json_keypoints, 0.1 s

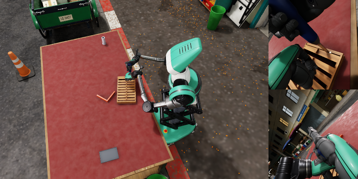R 468 -172 219, -22 97 9, 97 21 8, 0, tips 67 94 80, 21 44 81, 5 37 76, -12 35 70, -28 43 74. L 481 -166 63, 0 0 -100, -85 53 0, 0, tips 21 -44 80, 17 -47 124, 6 -43 74, -9 -40 66, -23 -39 60. Base. Camera 374 983 1579, 3 -56 -83, -100 -3 -2
{"right": {"points": [494.0, -289.0, 208.2, 457.9, -174.5, 217.8, 477.4, -170.2, 219.4], "thumb": [66.8, 94.4, 79.7], "index": [21.4, 43.9, 80.9], "middle": [4.7, 37.5, 76.2], "ring": [-11.7, 34.8, 69.9], "little": [-28.5, 43.2, 73.7]}, "left": {"points": [481.1, -165.8, 182.9, 472.6, -160.8, 62.9, 489.5, -171.4, 62.9], "thumb": [21.2, -44.4, 80.3], "index": [17.4, -46.7, 124.2], "middle": [5.9, -43.4, 74.0], "ring": [-9.5, -40.1, 66.1], "little": [-22.5, -39.2, 59.6]}, "base": [0.0, 0.0, 0.000]}

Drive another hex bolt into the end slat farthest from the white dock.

{"right": {"points": [495.0, -289.5, 208.0, 459.0, -175.0, 218.6, 478.5, -170.8, 220.1], "thumb": [64.6, 96.0, 80.0], "index": [21.7, 44.1, 76.3], "middle": [4.7, 40.2, 70.2], "ring": [-11.7, 36.1, 65.0], "little": [-28.6, 43.6, 72.9]}, "left": {"points": [481.4, -165.8, 182.8, 472.9, -160.9, 62.8, 489.8, -171.5, 62.8], "thumb": [20.6, -44.8, 81.1], "index": [17.3, -48.8, 124.5], "middle": [5.8, -43.4, 74.1], "ring": [-9.5, -40.1, 66.2], "little": [-22.6, -39.3, 59.6]}}
